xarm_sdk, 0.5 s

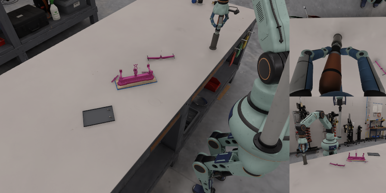R 374 -466 159, -3 -4 -100, 51 86 -5, 21, tips 0 -26 145, 14 6 143, -14 6 143. Base. Camera -13 787 836, 42 -55 -73, -80 -60 -1
arm.set_servo_cartesian([373.6, -465.5, 158.8, -177.2, -0.4, 149.4])
arm.set_gripper_position(127)
arm.move_thumb(0.0, -25.8, 145.0)
arm.move_index(13.8, 6.2, 142.9)
arm.move_middle(-13.6, 6.4, 143.1)
base.move(0.0, 0.0, 0.0)

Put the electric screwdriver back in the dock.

arm.set_servo_cartesian([374.4, -466.3, 147.6, -177.2, -0.4, 149.4])
arm.set_gripper_position(40)
arm.move_thumb(0.0, 3.3, 129.0)
arm.move_index(-7.2, -12.8, 124.8)
arm.move_middle(7.4, -12.5, 125.1)
